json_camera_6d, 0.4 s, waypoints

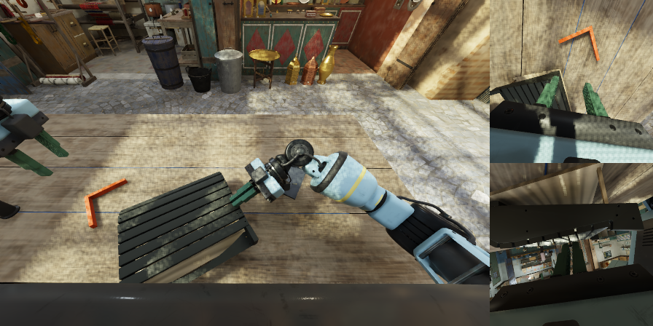R -24 104 450, -79 61 9, 46 68 -57, 6. L -437 -4 370, 0 64 77, -6 -77 64, 46. Base. Head 0 50. Camera 537, 0 -64 -77
{"right": {"position": [-0.024, 0.104, 0.450], "rotation": [0.409, 0.407, 0.817, 0.463, 0.679, -0.570], "gripper": 0.006}, "left": {"position": [-0.437, -0.004, 0.370], "rotation": [-0.998, 0.045, -0.038, -0.059, -0.768, 0.638], "gripper": 0.046}, "base": [0.000, 0.000, 0.000], "head": [0.002, 0.874]}

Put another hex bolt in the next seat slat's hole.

{"right": {"position": [-0.026, 0.106, 0.451], "rotation": [0.380, 0.429, 0.819, 0.462, 0.679, -0.571], "gripper": 0.000}, "left": {"position": [-0.437, -0.004, 0.370], "rotation": [-0.998, 0.045, -0.037, -0.059, -0.768, 0.638], "gripper": 0.046}, "base": [0.000, 0.000, 0.000], "head": [0.000, 0.874]}
